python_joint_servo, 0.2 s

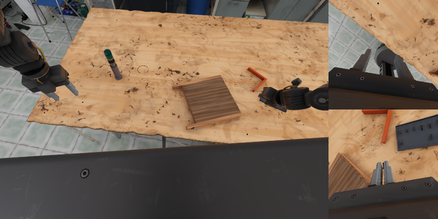R joints 67 80 -109 109 -18 -34 -48, 458 -531 102, 55 -12 -83, -47 -86 -19, 6. L joints 104 55 -106 126 -82 4 -4, 419 350 269, 0 0 -100, 26 -96 0, 60. Torso joints 810. Base. Camera 112 -4 725, 44 -3 -90, -6 -100 0
right.servo_j([1.165, 1.391, -1.909, 1.908, -0.309, -0.593, -0.841])
right.gripper.move(0.006)
left.servo_j([1.815, 0.960, -1.850, 2.203, -1.430, 0.065, -0.077])
left.gripper.move(0.060)
torso.move(0.810)
base.move(0.000, 0.000, 0.000)

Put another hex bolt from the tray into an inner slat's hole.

right.servo_j([1.313, 1.347, -1.936, 1.968, -0.522, -0.492, -0.649])
right.gripper.move(0.000)
left.servo_j([1.822, 0.961, -1.848, 2.203, -1.434, 0.072, -0.079])
torso.move(0.807)
